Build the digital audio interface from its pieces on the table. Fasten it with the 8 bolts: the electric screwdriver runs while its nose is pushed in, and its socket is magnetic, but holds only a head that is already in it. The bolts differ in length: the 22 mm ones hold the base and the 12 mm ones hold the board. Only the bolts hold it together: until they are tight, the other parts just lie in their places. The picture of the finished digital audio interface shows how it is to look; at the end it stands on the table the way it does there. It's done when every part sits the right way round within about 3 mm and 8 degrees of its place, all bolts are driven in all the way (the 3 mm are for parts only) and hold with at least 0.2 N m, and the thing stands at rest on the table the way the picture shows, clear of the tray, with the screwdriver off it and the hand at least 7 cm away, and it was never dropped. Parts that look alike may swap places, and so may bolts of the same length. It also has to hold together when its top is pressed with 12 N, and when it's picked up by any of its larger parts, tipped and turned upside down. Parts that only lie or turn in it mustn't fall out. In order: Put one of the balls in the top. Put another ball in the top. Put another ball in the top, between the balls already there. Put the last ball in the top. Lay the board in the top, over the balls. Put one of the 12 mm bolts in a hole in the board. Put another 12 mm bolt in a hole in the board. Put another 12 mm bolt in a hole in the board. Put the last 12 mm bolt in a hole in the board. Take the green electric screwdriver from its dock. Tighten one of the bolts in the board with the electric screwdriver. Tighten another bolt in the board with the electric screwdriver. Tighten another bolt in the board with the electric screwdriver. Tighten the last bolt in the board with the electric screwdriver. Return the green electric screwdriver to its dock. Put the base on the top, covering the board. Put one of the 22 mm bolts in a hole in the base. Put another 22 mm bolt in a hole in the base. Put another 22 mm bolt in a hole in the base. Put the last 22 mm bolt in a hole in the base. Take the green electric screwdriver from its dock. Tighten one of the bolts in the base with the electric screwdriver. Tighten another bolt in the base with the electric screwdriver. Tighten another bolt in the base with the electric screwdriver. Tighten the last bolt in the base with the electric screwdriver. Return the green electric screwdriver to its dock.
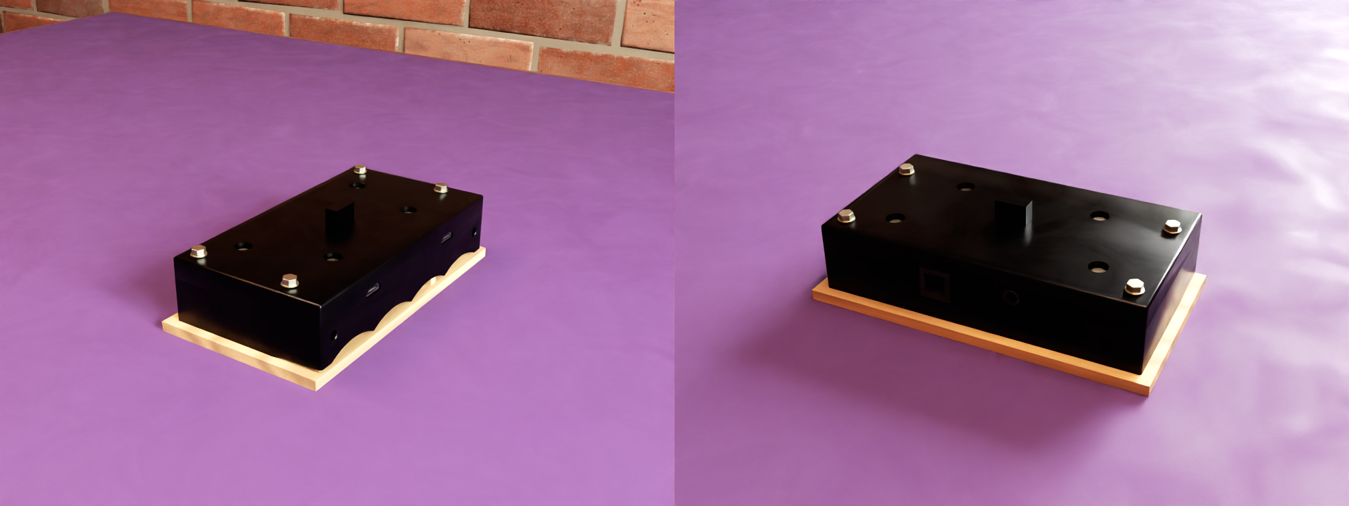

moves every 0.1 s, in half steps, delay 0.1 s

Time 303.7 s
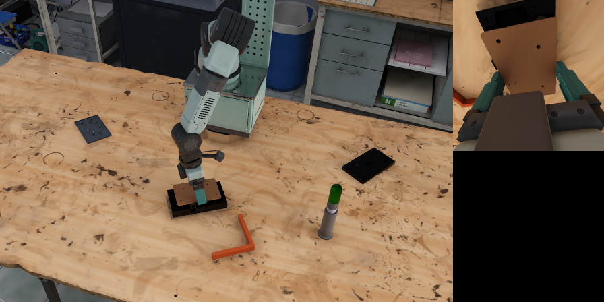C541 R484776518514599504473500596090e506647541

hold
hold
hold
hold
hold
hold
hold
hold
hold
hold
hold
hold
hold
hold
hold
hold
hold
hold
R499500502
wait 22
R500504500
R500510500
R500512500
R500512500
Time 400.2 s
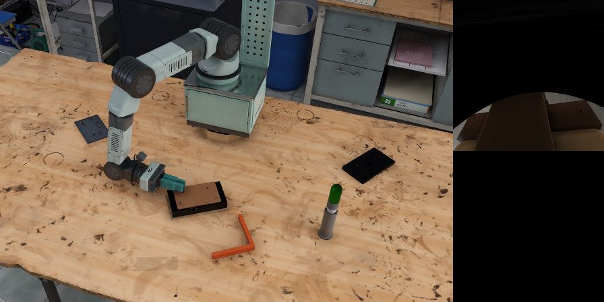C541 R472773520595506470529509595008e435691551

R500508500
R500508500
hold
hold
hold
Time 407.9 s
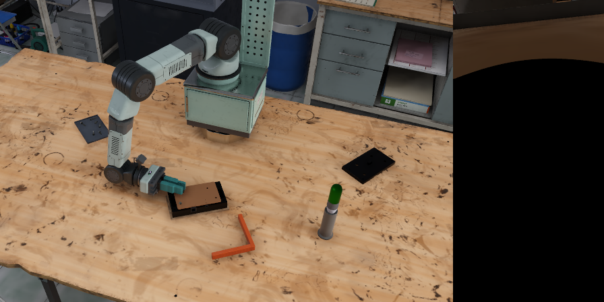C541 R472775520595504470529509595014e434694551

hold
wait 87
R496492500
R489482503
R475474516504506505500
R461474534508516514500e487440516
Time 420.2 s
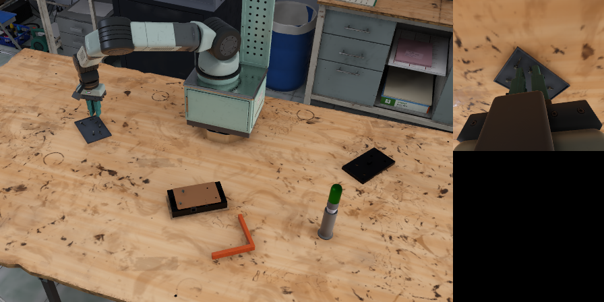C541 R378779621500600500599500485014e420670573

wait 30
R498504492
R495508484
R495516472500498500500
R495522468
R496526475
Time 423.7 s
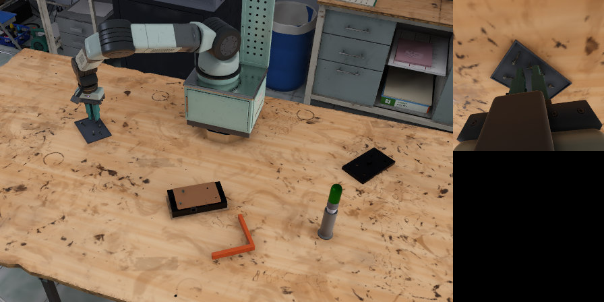C541 R377782617500600500599500486014e421671572

R498528487
R500524496
R502514501
R502508501
hold
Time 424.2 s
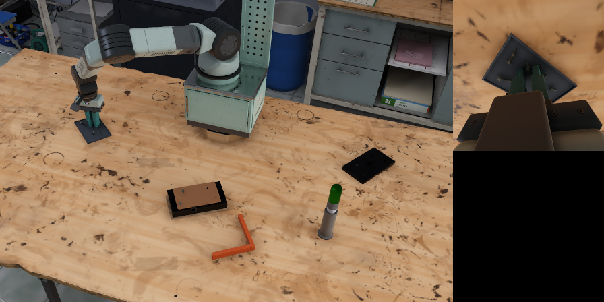C541 R377787614500600500599500486014e420675571

hold
R500500500500500500486
hold
hold
hold
hold
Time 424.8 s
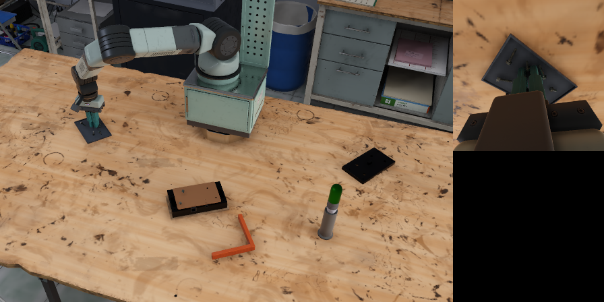C541 R377788614500600500599500486008e420675571

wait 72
R500496500
R501484498
R510470490497496501500
R531462469488488500500e519454490
R552462451481482501500
R566466438476478503500
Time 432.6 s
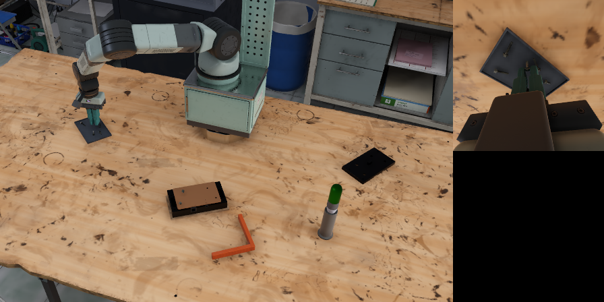C541 R380782611499600496600500490008e423670570

R577468430471474503500
R581476430470474500500e521446507
R585478432471474498500
R586478431471472498500
R586478431470472497500
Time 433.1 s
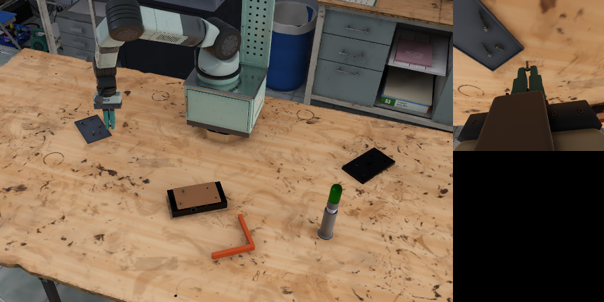C541 R400775594501596473599502512008e429654571

R587480429469472494500e513478500
R588480430470472493500
R588482430471472491500
R587484431471472491500
R589486432472472489500
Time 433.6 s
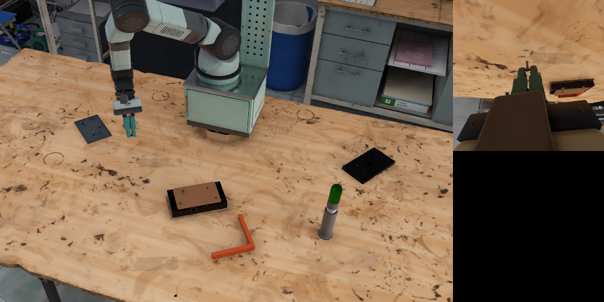C541 R423769575515585450593505536008e433647571

R591488429473472487500e508510481
R589490428473472487500
R590494431474470486500
R589496432475470484500
R591498433476470482500
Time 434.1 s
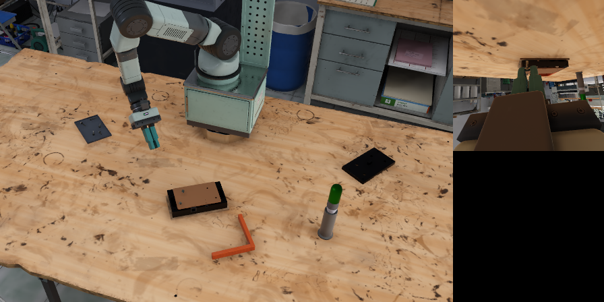C541 R447767557538568438581507558008e435650567

R589498437476472482500e508538464
R591500438477472480500
R588502439478472481500
R588504439479470480500
R587508440480470478500
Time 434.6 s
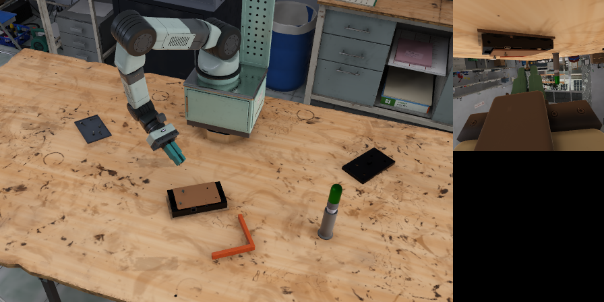C541 R471767540565546439565509576008e438660557

R583510443480472478500
R574510452484476480500e524554461
R557514463488480484500
R533520477493488492500
R512520491
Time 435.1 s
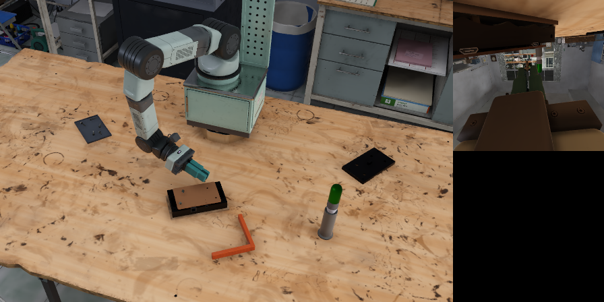C541 R491769526584524452546512588008e443674547

R504512497
R501504498500500500500
hold
hold
hold
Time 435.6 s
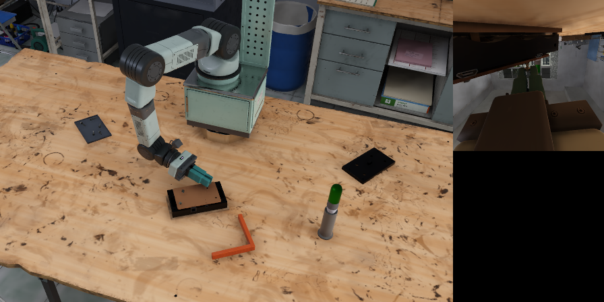C541 R493772525586522453545512588008e443677546

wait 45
R498504499
R496506498
R496504500
R497502501
hold
hold
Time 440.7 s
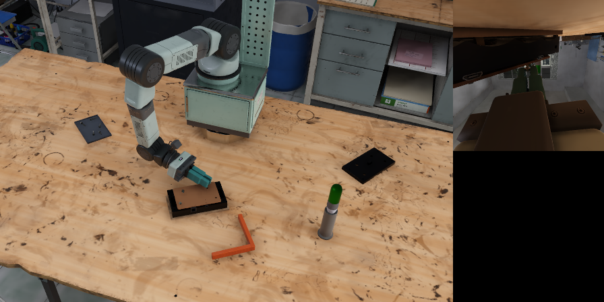C541 R492773525586522453545512588008e443678546

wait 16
R500502500
R500506500
R500508500
R501508498
R501506498
hold
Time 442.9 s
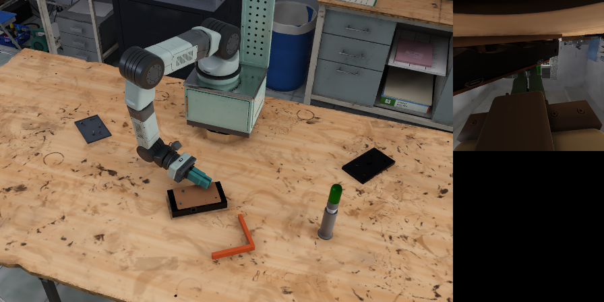C541 R492774525586522453545512588008e443680546

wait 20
R499500502
R499502502499500502500
R499504502
hold
hold
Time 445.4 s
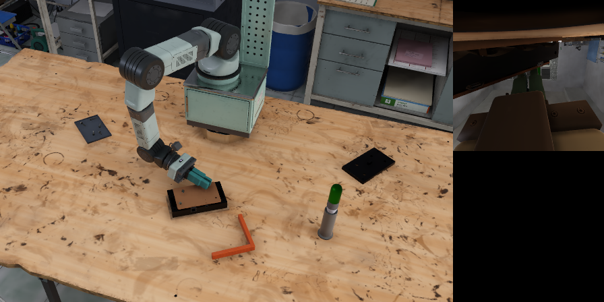C541 R492775525585523453545513588008e443680546

hold
hold
hold
hold
hold
hold
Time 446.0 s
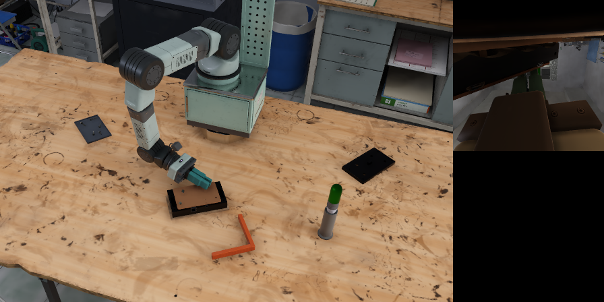C541 R492775525585523453545513588008e443680546

hold
hold
hold
hold
hold
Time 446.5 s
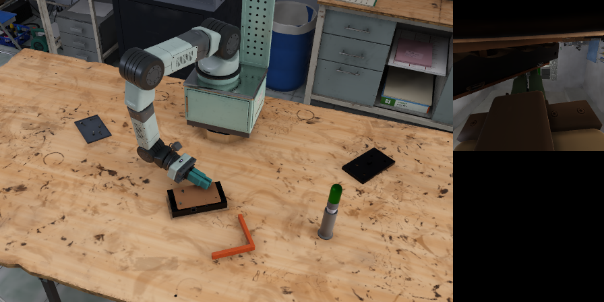C541 R492775525585523453545513588008e443680546

hold
hold
hold
hold
hold
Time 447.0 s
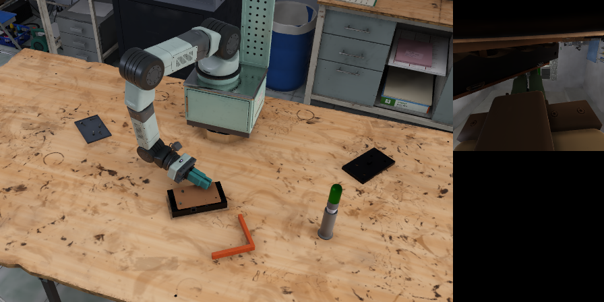C541 R492775525585523453545513588008e443680546

hold
R500500500500500500515
R500500500500500500506
hold
hold
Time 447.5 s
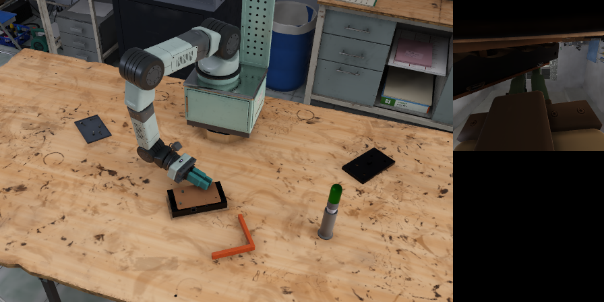C541 R492775525585523453545513588014e443680546

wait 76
R497494501
R491484504
R481478515503494504500
R466476529506480510500
R449480547509464516500
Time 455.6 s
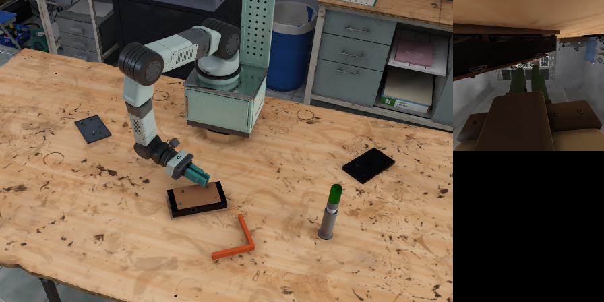C541 R489772527586525456542513590014e442677547

R434490562512448525500
R425498571512440529500e537466486
R419502574511438531500
R415502577507438533500
R413504576502438533500
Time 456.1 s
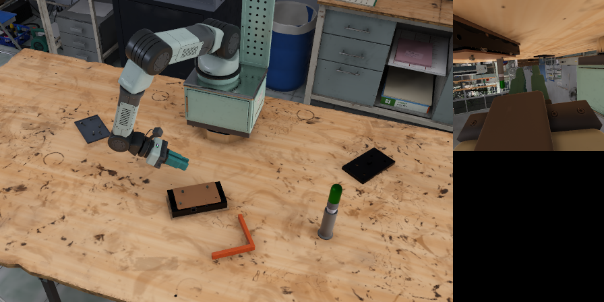C541 R470770544587549502493508599014e449666545

R415504572499438531500
R413506571496436532500e540484485
R409508571492434532500
R410506565488436530500
R409506562484436530500
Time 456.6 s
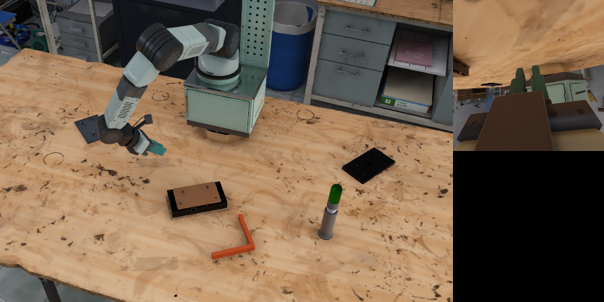C541 R447771563557571541440502580014e457661543

R408506559480436528500
R412506557479436525500
R413508555477436522500
R411510554474436518500
R410512551473436517500
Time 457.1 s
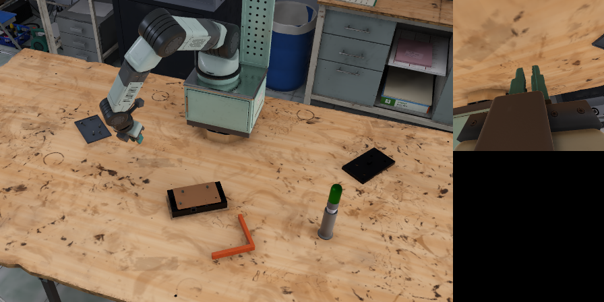C541 R424773578513588545406496535014e459652546

R414514549472436514500
R415514547469436511500
R421514546469438506500
R428512540471442503500
R434510537473444499500
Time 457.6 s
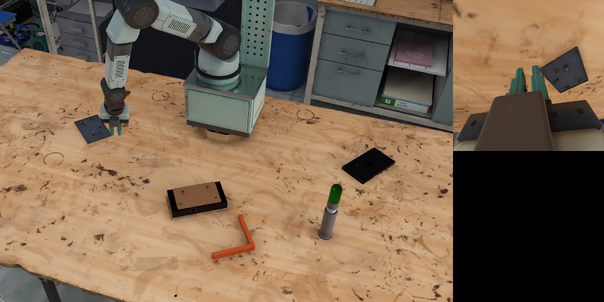C541 R402776591486597519402490481014e439643568

R436508538473446499500
R445508534474452497500
R458506527480462498500
R470504518488474498500
R485502508492488498500
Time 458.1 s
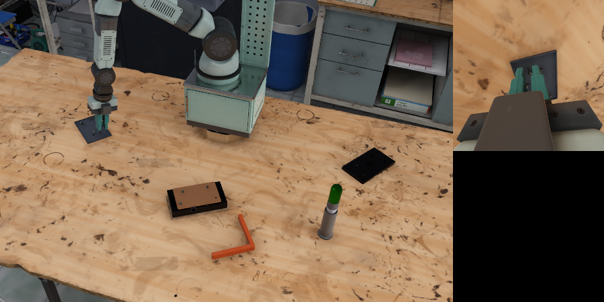C541 R388778599485599493418483445014e421642609

hold
R502502501500500500500
hold
hold
hold
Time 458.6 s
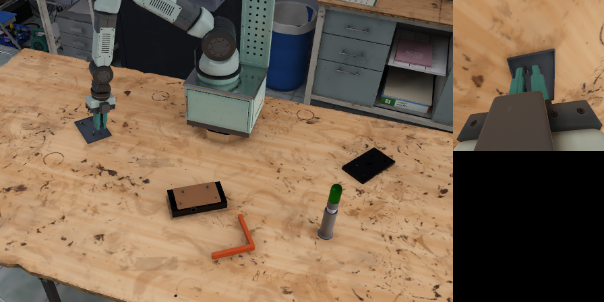C541 R387778600486599490420483443014e419643616

R500500500
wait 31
R497502505
R492508511
R485516519
R481522526500502500500
R483526523
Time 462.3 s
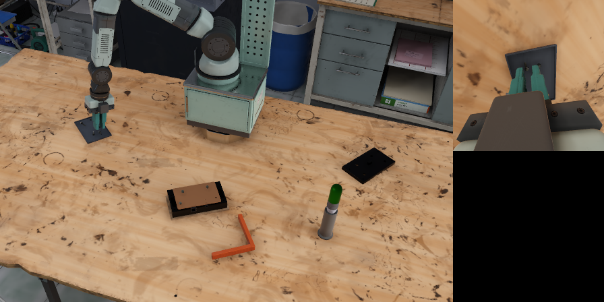C541 R384781603486599490420483443014e418645618

R492530511
R496524503
R499514502
R499508502
hold
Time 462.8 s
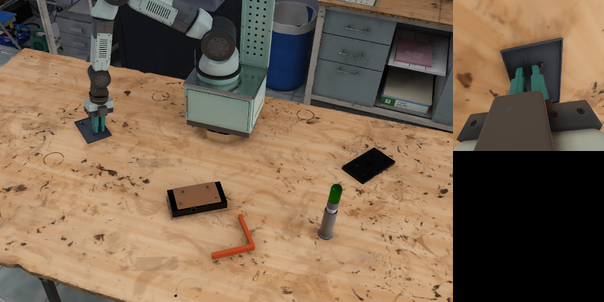C541 R383786605486599490419483443014e415651620

R500502500
R498502499500500500486
hold
R500500500
hold
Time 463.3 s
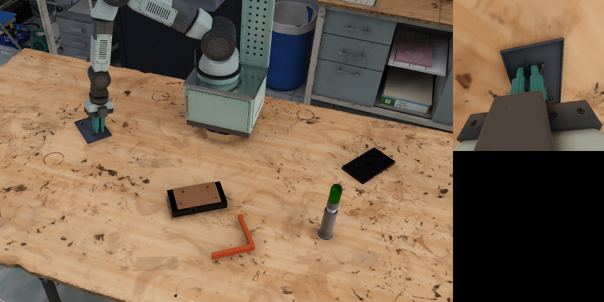C541 R383787605486599491419483443008e414652620

hold
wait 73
R500490500
R502478496
R513468480503500504500
R530464457508498507500
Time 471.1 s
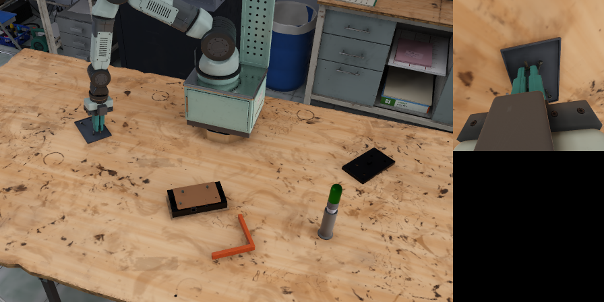C541 R383784605485598491419483443008e416650620

R543468437515496510500
R551472427518496512500
R555472425518496512500
R554472427518496512500
R556472426520496513500
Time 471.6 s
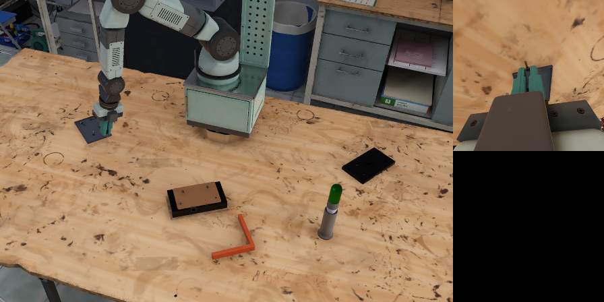C541 R394777590477597501423483439008e428641587

R560474428519496515500
R563476430519494515500
R568478430521494516500
R567480432520494518500
R569482435520494518500
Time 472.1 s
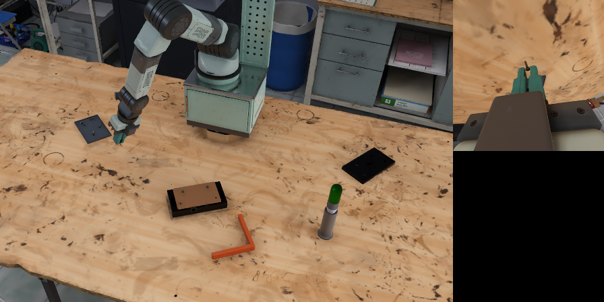C541 R412769569463591518428484433008e463641551

R572484435520494518500
R573486433521494520500e692564457
R575486434521494520500
R577486435521494520500e679578497
R579488438518494521500
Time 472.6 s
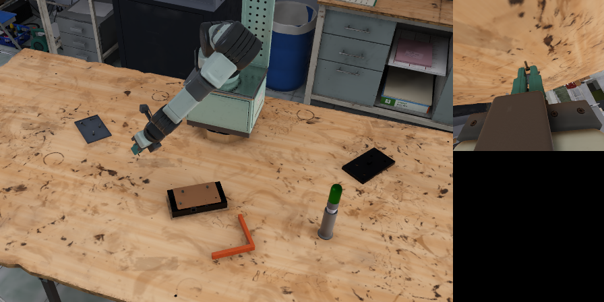C541 R431765552446579531434484426008e511655537

R582492442518494521500
R580494446518494521500
R582496445518494521500
R583500447518494521500e587576541
R584504450517494523500
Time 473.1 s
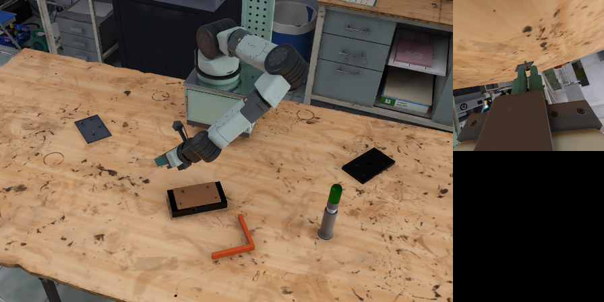C541 R452763537431561539441485420008e546674544

R584506455515494522500
R583506456516494520500
R583508456515496519500e531562526
R581508460514496521500
R585510462514494521500
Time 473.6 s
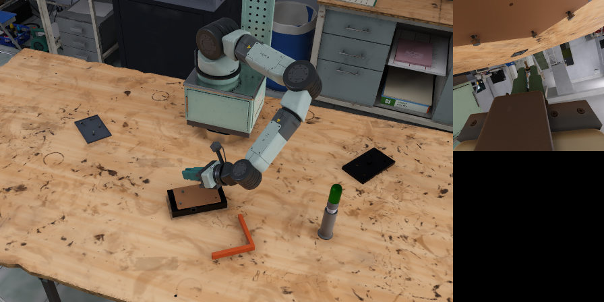C541 R475764525419540543448486416008e561692554

R584514464512494520500
R578516465511496517500
R568516471510496515500e492554502
R547520480506498510500
R521524491
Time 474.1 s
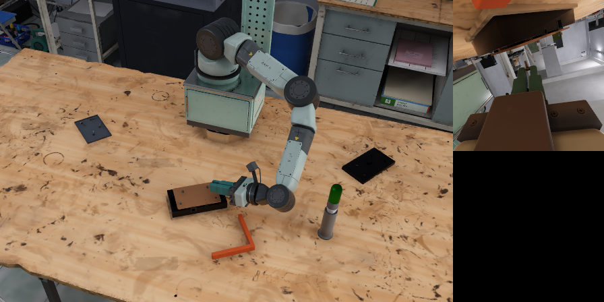C541 R496768516412521542455486412008e562707557

R504520497502500501500
hold
hold
hold
hold
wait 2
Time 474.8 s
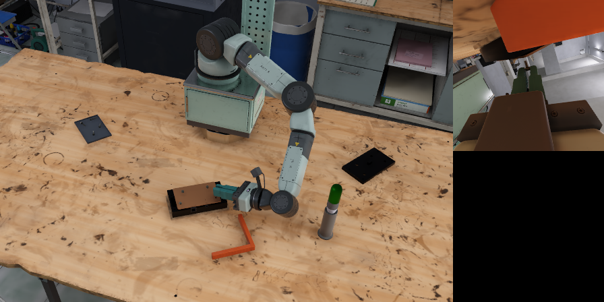C541 R497771516411520542455487412008e561711556

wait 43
R501502498
R501508498
R501512498
hold
hold
hold
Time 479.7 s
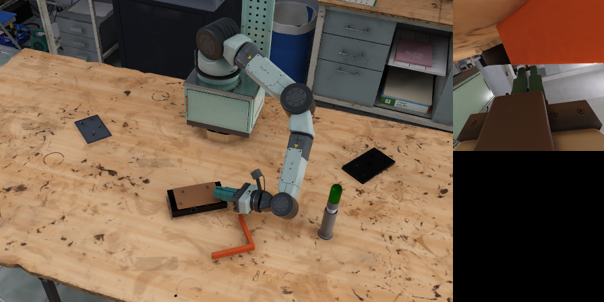C541 R497773515411520542455487412008e560713556

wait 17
R500502500
R500506500
R500510500
R500510500
R500506500
hold
